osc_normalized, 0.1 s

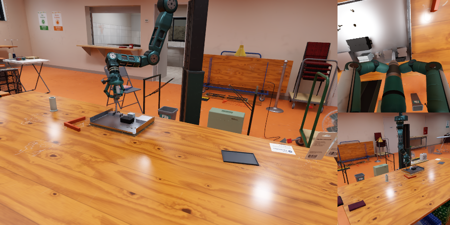R 395 203 125, 0 0 -100, 36 -93 0, 24, tips 0 -21 135, 18 10 134, -17 10 134. Base. Camera 231 1474 494, -12 -93 -34, -99 11 5

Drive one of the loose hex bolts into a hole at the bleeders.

[0.002, 0.002, 0.005, 0.000, 0.000, 0.000, 0.87, 0.000, 0.000, 0.000, 0.000, 0.000, 0.000, 0.000, 0.000, 0.000, 0.000, 0.000, 0.000]
